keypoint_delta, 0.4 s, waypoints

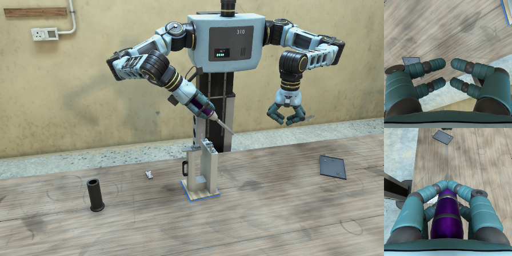R 48 383 857, 70 70 14, 20 -1 -98, 0, tips 20 -6 129, 19 5 131, -19 9 129, -19 -11 130. L 324 461 914, 2 100 0, -94 2 35, 6, tips 19 11 109, 19 -11 109, -19 -11 109, -19 11 109. Base. Camera 709, 0 46 89, 100 0 0

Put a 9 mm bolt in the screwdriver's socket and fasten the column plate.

R505475507467530494467530494t499508497i500485492m500488495r500514494 L523511509494501493506501510t500500500i500500500m500500500r500500500 B500500500
